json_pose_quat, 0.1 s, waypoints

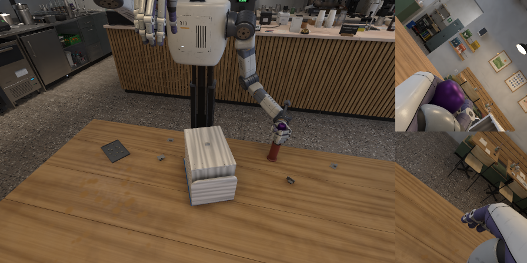R 612 47 604, 0 0 -100, 100 0 0, 96, tips 15 -12 123, 21 106 124, 4 106 125, -13 107 122, -28 104 102. L 388 395 179, 63 -77 12, -76 -64 -10, 0, tips 33 -57 108, 20 -37 76, 5 -38 77, -10 -34 70, -22 -33 67. Base. Camera 1101 232 712, -77 -17 -62, -22 98 0
{"right": {"position": [0.612, 0.047, 0.604], "rotation": [0.000, -0.707, -0.707, 0.001], "gripper": 0.096, "thumb": [0.015, -0.012, 0.123], "index": [0.021, 0.106, 0.124], "middle": [0.004, 0.106, 0.125], "ring": [-0.013, 0.107, 0.122], "little": [-0.028, 0.104, 0.102]}, "left": {"position": [0.388, 0.395, 0.179], "rotation": [0.286, 0.585, -0.314, 0.691], "gripper": 0.000, "thumb": [0.033, -0.057, 0.108], "index": [0.020, -0.037, 0.076], "middle": [0.005, -0.038, 0.077], "ring": [-0.010, -0.034, 0.070], "little": [-0.022, -0.033, 0.067]}, "base": [0.000, 0.000, 0.000]}

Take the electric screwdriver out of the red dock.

{"right": {"position": [0.611, 0.047, 0.604]}, "left": {"position": [0.385, 0.398, 0.183], "rotation": [0.286, 0.587, -0.320, 0.686], "thumb": [0.034, -0.068, 0.100], "index": [0.021, -0.046, 0.059], "middle": [0.006, -0.040, 0.063], "ring": [-0.009, -0.038, 0.058], "little": [-0.021, -0.039, 0.053]}, "base": [0.000, 0.000, 0.001]}
